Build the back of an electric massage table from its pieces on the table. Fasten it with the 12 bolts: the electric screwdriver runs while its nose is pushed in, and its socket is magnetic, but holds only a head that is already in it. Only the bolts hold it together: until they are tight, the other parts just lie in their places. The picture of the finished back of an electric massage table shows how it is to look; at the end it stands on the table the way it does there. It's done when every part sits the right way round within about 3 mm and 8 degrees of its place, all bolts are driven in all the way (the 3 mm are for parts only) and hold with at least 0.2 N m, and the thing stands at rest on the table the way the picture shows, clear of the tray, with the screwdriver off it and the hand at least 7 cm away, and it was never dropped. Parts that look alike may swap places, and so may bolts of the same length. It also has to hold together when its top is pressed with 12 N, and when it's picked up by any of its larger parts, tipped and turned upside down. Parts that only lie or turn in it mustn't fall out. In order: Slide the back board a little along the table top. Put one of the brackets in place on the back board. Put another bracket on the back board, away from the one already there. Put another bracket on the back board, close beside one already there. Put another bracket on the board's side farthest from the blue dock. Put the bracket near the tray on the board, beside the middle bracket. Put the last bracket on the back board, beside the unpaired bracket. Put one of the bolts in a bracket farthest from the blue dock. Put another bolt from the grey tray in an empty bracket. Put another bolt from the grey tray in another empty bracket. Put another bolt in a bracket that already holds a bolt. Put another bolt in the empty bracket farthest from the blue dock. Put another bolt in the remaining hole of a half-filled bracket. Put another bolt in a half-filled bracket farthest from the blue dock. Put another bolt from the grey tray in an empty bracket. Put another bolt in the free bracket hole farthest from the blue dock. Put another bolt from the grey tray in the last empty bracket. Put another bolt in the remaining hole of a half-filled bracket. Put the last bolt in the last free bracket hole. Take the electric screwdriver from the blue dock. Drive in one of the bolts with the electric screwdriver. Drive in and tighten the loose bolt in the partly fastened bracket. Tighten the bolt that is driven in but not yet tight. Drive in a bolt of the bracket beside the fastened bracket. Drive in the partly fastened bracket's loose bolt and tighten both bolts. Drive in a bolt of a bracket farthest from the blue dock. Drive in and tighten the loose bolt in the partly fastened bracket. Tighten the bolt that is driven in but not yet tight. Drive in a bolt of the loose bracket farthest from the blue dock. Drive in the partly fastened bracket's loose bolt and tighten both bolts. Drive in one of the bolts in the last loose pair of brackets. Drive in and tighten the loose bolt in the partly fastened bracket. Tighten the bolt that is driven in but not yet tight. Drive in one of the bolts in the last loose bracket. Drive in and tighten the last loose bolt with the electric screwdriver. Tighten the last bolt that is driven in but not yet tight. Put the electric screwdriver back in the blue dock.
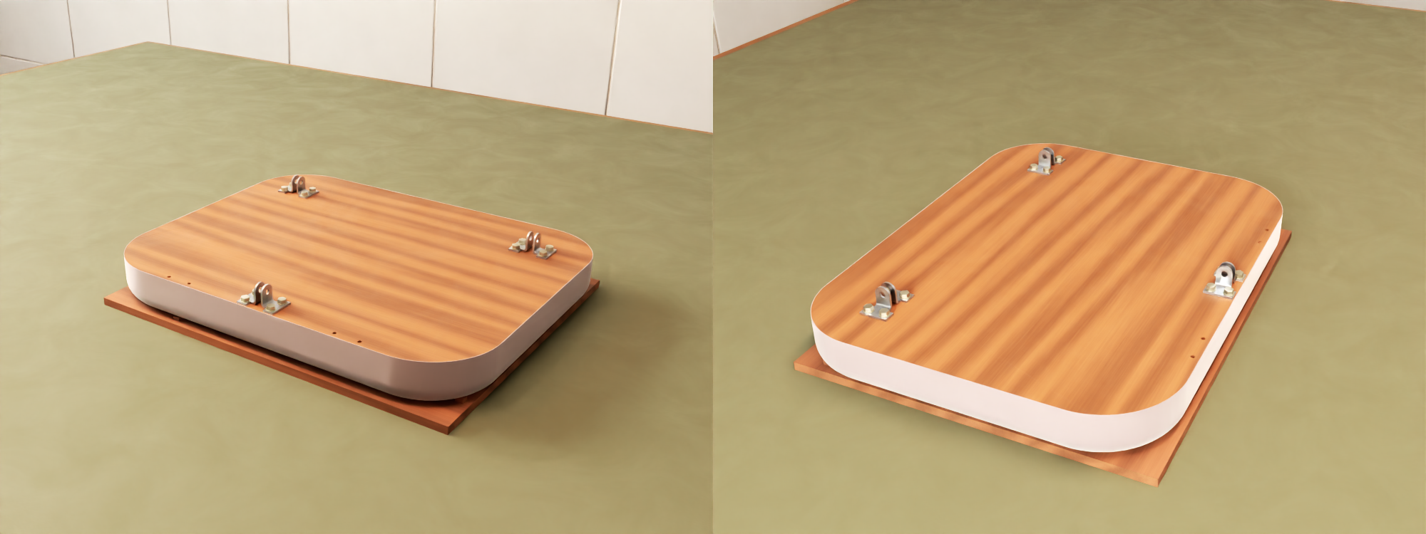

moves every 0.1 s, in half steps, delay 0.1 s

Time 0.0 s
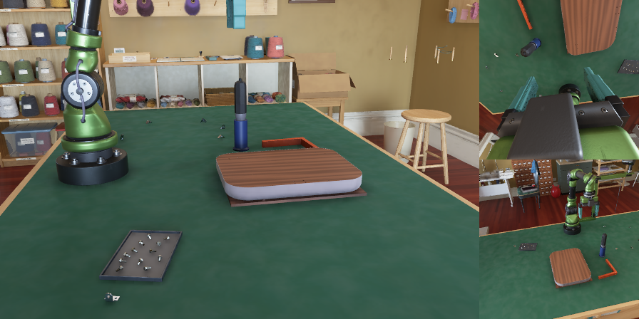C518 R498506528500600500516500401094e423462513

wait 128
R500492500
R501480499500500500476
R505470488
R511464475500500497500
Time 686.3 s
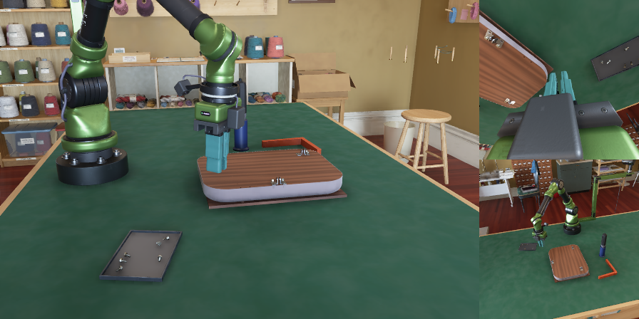C518 R485568441494600503459500409010e436471482

R436514418499486499500e502506486
R439516418499486499500e506512481
R441520420498484496500e510516477
R439524421498484496500e514518475
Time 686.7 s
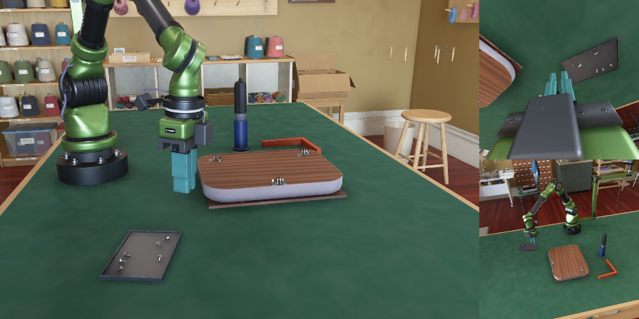C518 R471572424496600502469501405010e438474478

R441526422497484497500e517524472
R445528429497484497500e520528469
R456530439498486496500e520530469
R466532451500488497500e520530469
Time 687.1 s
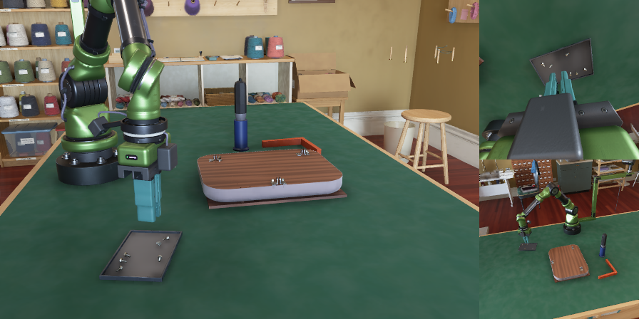C518 R460578409498600501480500402010e441479472

R477532463500490497500e519528476
R483530474499492499500
R489526485499494499500e511518488
R494522492499496499500
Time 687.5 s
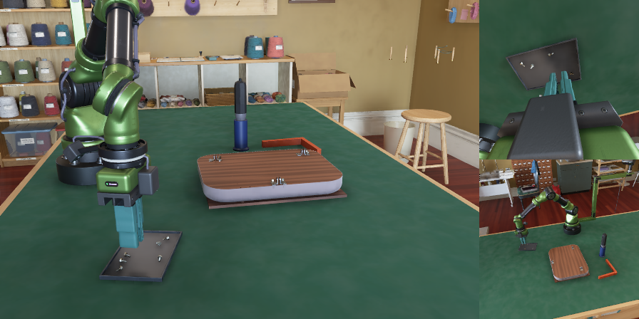C518 R456584403500600500486500401010e444485467

R498514496
hold
hold
hold
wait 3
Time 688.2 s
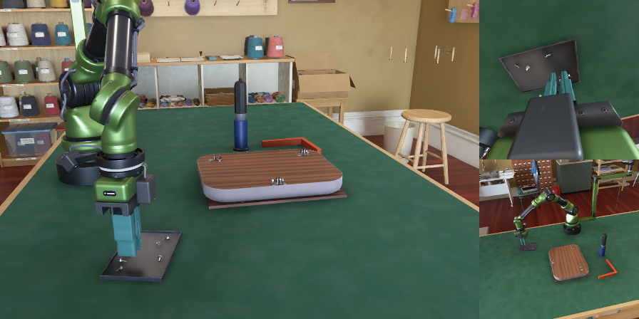C518 R456586402500600500487500401010e445485466

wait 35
R500504500
R499508501
R500512503
R501512501e511508499
R501512501
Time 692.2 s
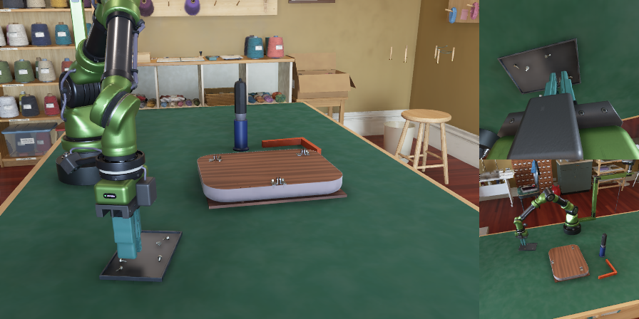C518 R456588402500600500487500401010e446486466

R500512500e513510501
R500510500
R500508500
R500506500
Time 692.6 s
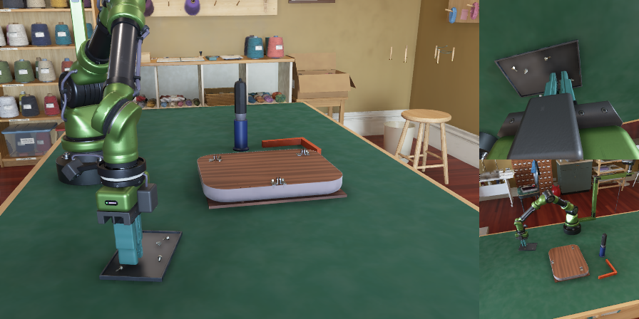C518 R456590402500600500487500401010e448488466

R500506500
R500506500
hold
R500504500
